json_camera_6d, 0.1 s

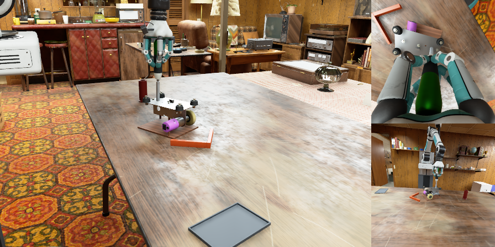R -103 -220 1174, -5 95 30, -23 -30 93, 21, tips 0 -27 147, 16 -16 146, 12 9 145, 2 14 143, -10 11 139. Base. Camera 437, 0 -94 -35
{"arm": {"position": [-0.103, -0.220, 1.174], "rotation": [-0.972, 0.018, -0.233, -0.227, -0.301, 0.926], "gripper": 0.021, "thumb": [0.000, -0.027, 0.147], "index": [0.016, -0.016, 0.146], "middle": [0.012, 0.009, 0.145], "ring": [0.002, 0.014, 0.143], "little": [-0.010, 0.011, 0.139]}, "base": [0.000, 0.000, 0.000]}

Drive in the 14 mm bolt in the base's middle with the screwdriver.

{"arm": {"position": [-0.103, -0.219, 1.175], "rotation": [-0.973, 0.030, -0.229, -0.227, -0.312, 0.923], "gripper": 0.006, "thumb": [0.001, -0.004, 0.135], "index": [-0.003, 0.006, 0.132], "middle": [-0.001, 0.006, 0.140], "ring": [0.004, -0.005, 0.132], "little": [0.008, -0.007, 0.131]}, "base": [0.000, 0.000, 0.000]}
